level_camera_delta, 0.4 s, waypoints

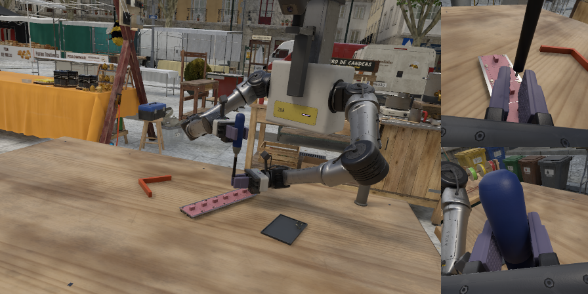R 84 239 993, 49 -1 -87, -87 -1 -49, 31. L 89 413 1003, -94 2 -33, -33 0 94, 14. Base. Camera 501, 2 28 96, 100 -9 0

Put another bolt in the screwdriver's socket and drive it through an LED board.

R504530506500500500469 L550525517508511466500 B500500500
